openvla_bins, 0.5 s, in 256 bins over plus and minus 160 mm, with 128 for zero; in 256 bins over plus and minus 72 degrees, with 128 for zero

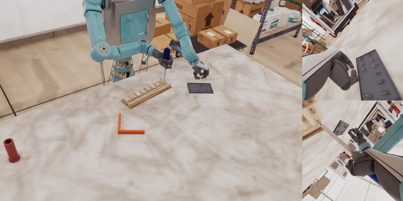R 101 -193 1627, 27 66 -70, 96 -11 26, 0, tips 37 63 103, 19 34 73, 6 33 72. L 299 -130 1777, -6 77 64, -92 20 -34, 0, tips 18 -36 106, 19 -58 108, 6 -44 74. Base. Camera 1060, 6 -77 -64

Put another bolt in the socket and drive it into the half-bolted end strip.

127 123 129 128 128 128 0 128 128 128 128 128 128 128 128 128 128 128 128 128 128 128 0 128 128 128 128 128 128 128 128 128 128 128 128
